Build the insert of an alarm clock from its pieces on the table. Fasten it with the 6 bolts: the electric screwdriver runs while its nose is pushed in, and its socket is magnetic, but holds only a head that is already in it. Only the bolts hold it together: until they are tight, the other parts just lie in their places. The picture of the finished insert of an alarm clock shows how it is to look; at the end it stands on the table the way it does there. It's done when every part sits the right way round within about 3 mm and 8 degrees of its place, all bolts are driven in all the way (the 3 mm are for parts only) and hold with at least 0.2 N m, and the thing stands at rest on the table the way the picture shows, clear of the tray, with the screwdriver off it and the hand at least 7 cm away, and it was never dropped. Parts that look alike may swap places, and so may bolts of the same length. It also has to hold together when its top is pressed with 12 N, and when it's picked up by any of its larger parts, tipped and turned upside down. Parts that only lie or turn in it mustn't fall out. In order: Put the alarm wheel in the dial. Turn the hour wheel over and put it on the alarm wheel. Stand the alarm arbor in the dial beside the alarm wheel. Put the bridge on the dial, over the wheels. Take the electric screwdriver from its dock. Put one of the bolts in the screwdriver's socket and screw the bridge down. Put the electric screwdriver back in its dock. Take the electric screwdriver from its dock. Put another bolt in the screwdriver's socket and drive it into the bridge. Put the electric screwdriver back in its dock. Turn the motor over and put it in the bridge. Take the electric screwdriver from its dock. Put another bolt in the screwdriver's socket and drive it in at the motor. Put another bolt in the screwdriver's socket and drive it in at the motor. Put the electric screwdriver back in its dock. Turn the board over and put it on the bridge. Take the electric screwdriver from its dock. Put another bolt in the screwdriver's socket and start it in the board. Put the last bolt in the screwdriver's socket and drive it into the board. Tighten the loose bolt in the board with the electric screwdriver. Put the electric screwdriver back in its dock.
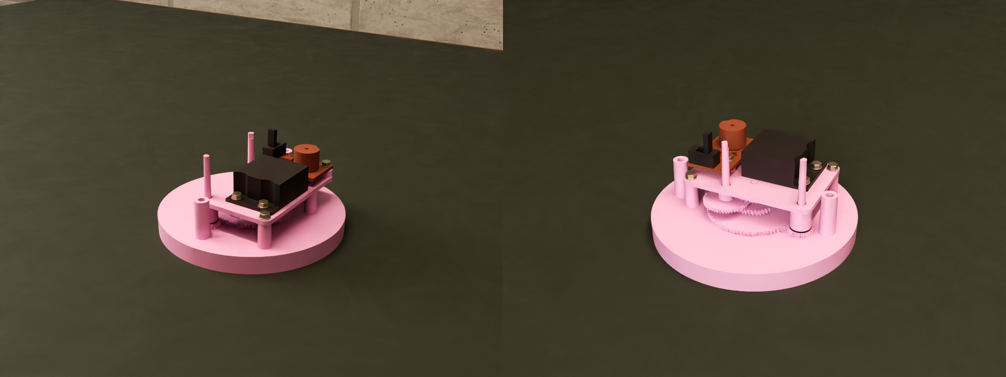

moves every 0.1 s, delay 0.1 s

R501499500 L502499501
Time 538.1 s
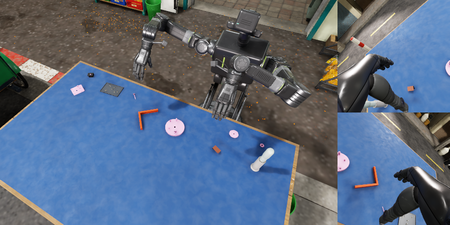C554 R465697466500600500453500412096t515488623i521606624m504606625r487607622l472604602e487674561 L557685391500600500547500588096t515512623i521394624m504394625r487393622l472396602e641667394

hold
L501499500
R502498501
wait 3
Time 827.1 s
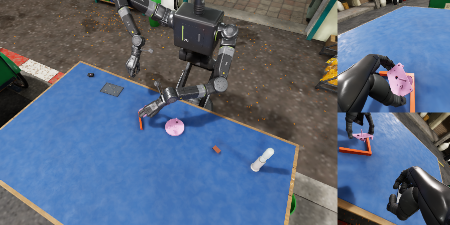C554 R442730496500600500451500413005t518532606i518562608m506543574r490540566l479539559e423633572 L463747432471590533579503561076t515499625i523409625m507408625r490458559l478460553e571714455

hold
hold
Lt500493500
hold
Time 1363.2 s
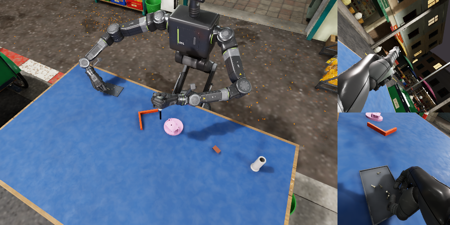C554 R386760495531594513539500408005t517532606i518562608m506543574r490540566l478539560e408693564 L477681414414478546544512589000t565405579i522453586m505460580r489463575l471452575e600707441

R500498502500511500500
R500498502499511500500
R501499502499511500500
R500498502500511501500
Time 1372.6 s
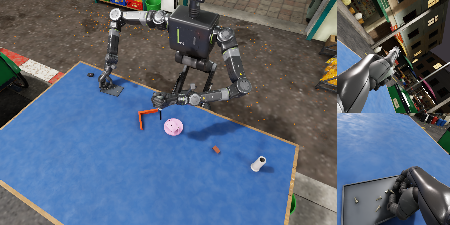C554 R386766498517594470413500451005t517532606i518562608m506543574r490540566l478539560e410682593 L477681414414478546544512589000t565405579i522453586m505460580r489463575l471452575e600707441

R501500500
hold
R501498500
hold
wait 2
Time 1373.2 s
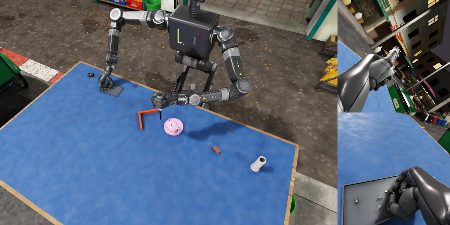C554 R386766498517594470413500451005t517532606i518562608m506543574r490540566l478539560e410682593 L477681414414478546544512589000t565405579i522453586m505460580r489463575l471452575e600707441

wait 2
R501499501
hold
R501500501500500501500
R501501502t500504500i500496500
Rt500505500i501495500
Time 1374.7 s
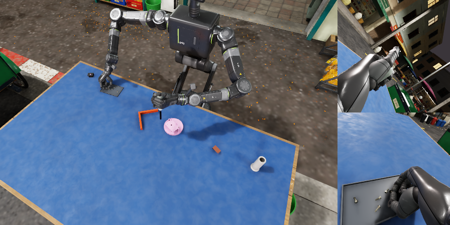C554 R386766498516594470413499451000t518539606i519552608m506543574r490540566l478539560e410682593 L477681414414478546544512589000t565405579i522453586m505460580r489463575l471452575e600707441

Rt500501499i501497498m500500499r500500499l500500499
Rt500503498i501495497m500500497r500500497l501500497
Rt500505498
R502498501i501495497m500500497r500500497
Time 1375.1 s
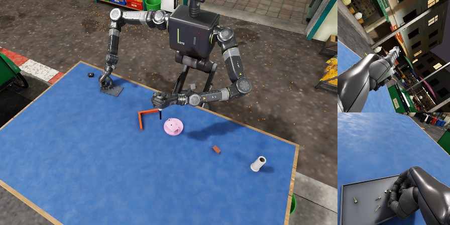C554 R385766498516594470413499451000t518538606i519551607m506543572r490540564l479539557e410682593 L477681414414478546544512589000t565405579i522453586m505460580r489463575l471452575e600707441

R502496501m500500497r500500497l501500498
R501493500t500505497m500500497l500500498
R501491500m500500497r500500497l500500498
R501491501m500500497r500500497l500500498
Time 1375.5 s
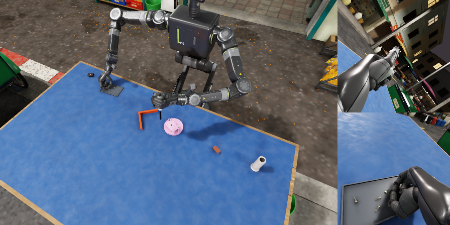C554 R386764498516594470413499451000t518539606i520551608m506543568r491540560l479539555e410681594 L477681414414478546544512589000t565405579i522453586m505460580r489463575l471452575e600707441

R501493501m500500497l500501498
R501495501m500500497r500501497l500501498
Rm500500497l500501498
Rm500501498
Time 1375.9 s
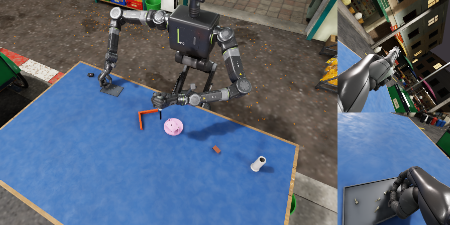C554 R385763499516594470413500451000t518539606i520551608m506544565r491541557l479540552e410681594 L477681414414478546544512589000t565405579i522453586m505460580r489463575l471452575e600707440

Rr499501499l500501499
Rm500501499l500501499
Rt501505498r499501499
Rr500502499
hold
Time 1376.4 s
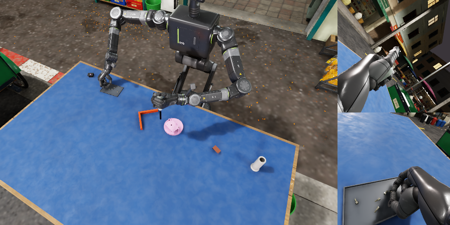C554 R386763499516594470413499451000t518539606i520551608m506545563r490542556l478542551e410681594 L477681414414478546544512589000t565405579i522453586m505460580r489463575l471452575e600707441

hold
Rt501505497
hold
hold
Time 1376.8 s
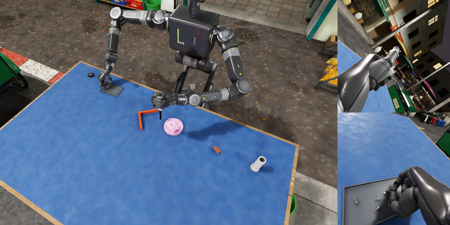C554 R386763499516594470413499451000t518539606i520551608m506545563r490543556l478542551e410681594 L477681414414478546544512589000t565405579i522453586m505460580r489463575l471452575e600707441

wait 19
Rt502505497
hold
hold
hold
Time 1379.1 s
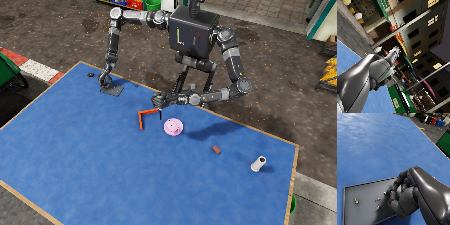C554 R385763499516594470413499451000t519539606i520551608m506545563r490543556l478542551e410681594 L477681414414478546544512589000t565405579i522453586m505460580r489463575l471452575e600707441

hold
hold
hold
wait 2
R504494499499499500500 L501498502
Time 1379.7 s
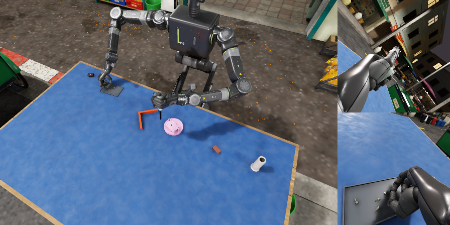C554 R385763499516594470413499451000t519539606i520551608m506545563r490543556l478542551e410681594 L477681414414478546544512589000t565405579i522453586m505460580r489463575l471452575e600707441

R508489497497498499500 L501498503499501500500
R510485495495496498500 L501498505499502501500
R511484494494496498500 L501498505499503501500
R511484493495495499500 L500499507499504501500
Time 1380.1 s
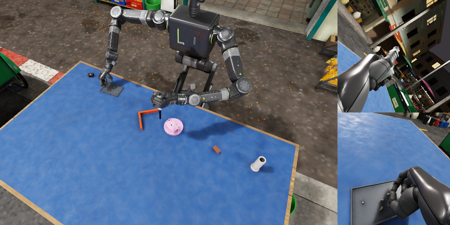C554 R389758497520592465415498447000t519539606i520551608m506545563r490543556l478542551e411679596 L476681416415478548547513588000t565405579i522453586m505460580r489463575l471452575e600706440

R512485493497493501500 L501498508498504502500
R514487493501490503500 L500498510498505502500
R516487492504486506500 L499497511498506502500
R517487491505484507500 L499496513498506502500
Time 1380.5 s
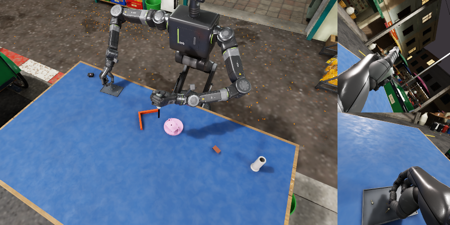C554 R394753493521593469424495435000t519539606i520551608m506545563r490543556l478542551e411678597 L476681420420476555552516584000t565405579i522453586m505460580r489463575l471452575e599705440

R517486490506484508500 L499496513498507503500m500500495
R517486490506484508500 L499496514498507503500
R517486490506484508500 L499496514498507503500
R517487490506483508500 L500496514497508503500l500501498
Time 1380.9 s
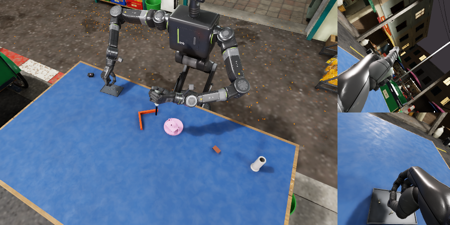C554 R401748490516597481441494419000t519539606i520551608m506545563r490543556l478542551e410679594 L475680425427474563559520578000t565405579i522453586m505460580r489463575l471452575e597705439

R518487490506483509500 L500495513497508503500
R518487491507484509500 L499497513497508503500r500500496
R517487491507484508500 L499498515498508503500
R515487492505485507500 L499497515498507503500
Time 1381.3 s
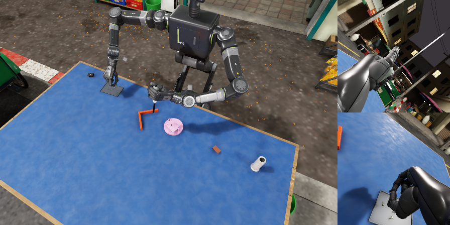C554 R407743486507600494463497407000t519539606i520551608m506545563r490543556l478542551e409679589 L475679431436473572567526570000t565405579i522453586m505460580r489464575l471453575e594703438

R514489493503487505500t500505497 L499497515497507503500m500500495
R511491495501491502500 L499497514497507503500
R509492496500495500500 L499496515497508503500
R507494498498498497500 L499497514497508503500
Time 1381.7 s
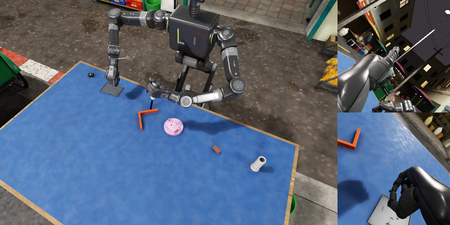C554 R411740483503600497476498403000t519539606i520551608m506545563r490543556l478542551e408679586 L474679437445473579573531562000t565405579i522454586m505460580r489464575l471453575e591703438

R506495498496500495500 L499497515498508503500
R505495499495501494500 L499497514498507503500
R506495499494501494500i500494496 L499496515497507504500
R505495498494501493500 L499496515497508504500
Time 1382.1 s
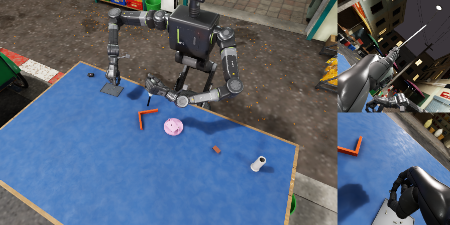C554 R414738482511599490476493403000t519539606i519551608m506545563r490543556l478542551e408679588 L474678444455473585577536553000t565405579i522454586m505460580r489464575l471453575e587703438

R504495498494501493500t500505498 L500496515497508503500
R504495499494501493500 L500497514498507503500
R505495499494501494500 L499497515498507503500
R505496499495501494500 L499497515497508503500
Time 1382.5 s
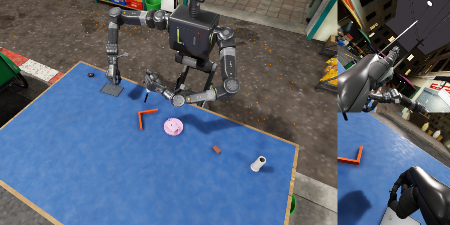C554 R415736481520596481473487404000t519539606i519551608m506545563r490543556l478542551e409679591 L473677450466473590581541543000t565405579i522454586m505460580r489464575l471453575e582703438

R505496499495501493500 L499496515497508504500
R504496499494501493500 L499497515497507504500
R504496499494501493500 L498497514497507503500
R505496498495501493500 L498497514498508503500
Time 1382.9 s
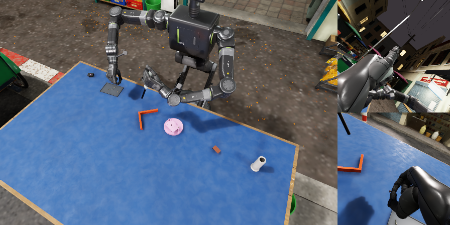C554 R417735480529592474471482406000t519539606i519551608m506545563r490543556l478542551e410679592 L473677456477475594583546532000t565405579i522454586m505460580r489464575l471453575e577702438

R506495498495501493500 L498497514498508503500
R506496498494501494500 L498497515497507503500
R506496499494501494500 L499496516497507504500
R506496499494501493500 L499496516497508504500
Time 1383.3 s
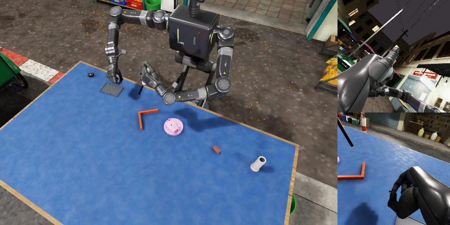C554 R419734479537586466467478408000t519539606i519551608m506545563r490543556l478542551e410679594 L472676462489477597583551522000t565405579i522454586m505460580r489464575l471453575e571702439

R505495499494502493500 L498495516497508504500
R505496499494502493500 L498496515497507503500
R506496498495501494500 L499497516498507503500
R507497498495501494500 L499497515498508504500
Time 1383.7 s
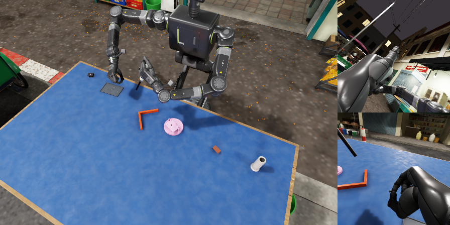C554 R421732478545579458463474411000t519539606i519551608m506545563r490543556l478542551e410679595 L471675468500479598583555511000t565405579i522454586m505460580r489464575l471453575e565701440

R506496497494501493500 L498496515497508504500
R505496498494501493500 L499495515497507504500m500500495
R505496498494501493500 L500495516497507504500
R506496498494501494500 L500496516498507503500
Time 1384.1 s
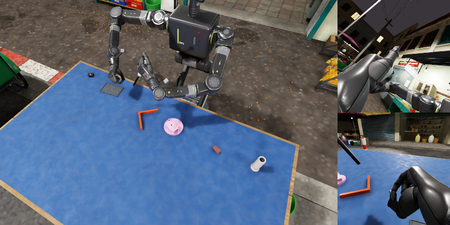C554 R423731477551571451459470414000t519539606i519551608m506545563r490543556l478542551e411681595 L470674474512483598580559501000t565405579i522454586m505460580r489464575l471453575e558700441

R506496498494501494500 L498496515498508503500
R506496497495501494500 L499496513498507503500
R506496497495501493500 L499496513497506503500
R506496498495501493500t500505497 L500497511498505503500
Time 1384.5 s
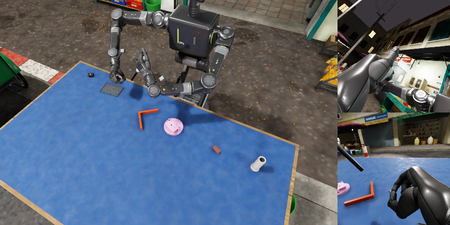C554 R425729475557562445455468417000t519539606i519551608m506545563r490543556l478542551e412686596 L470674480522486596578562491000t565405579i522454586m505460580r489464575l471453575e552698444

R505497500494501494500 L500498509498504503500
R505496499494501494500 L499500507499503502500
R505496499494501493500 L499502506499503502500
R506495498494501493500 L498503505
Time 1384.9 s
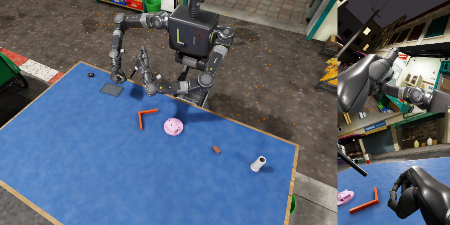C554 R427728475562550439450465421000t519539606i519551608m506545563r490543556l478542551e415696598 L469674483528487595575564486000t565405579i522454586m505460580r489464575l471453575e548698446

R506497498495501493500 L498503503499501501500
R506497498494501493500 L498504502
R506496498494501493500 L497505501
R506496498494502493500e513526501 L497506501
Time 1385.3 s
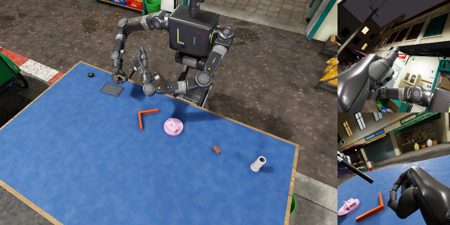C554 R429727474565540435446465424000t519539606i519551608m506545563r490543556l478542551e419705599 L467676484529488595575564486000t565405579i522454586m505460580r489464575l471453575e546699447

R506496497494501494500 L497505500
R506497498495501494500e513524499 L498504500
R505497498496501495500 L498503500
R504498499497501496500
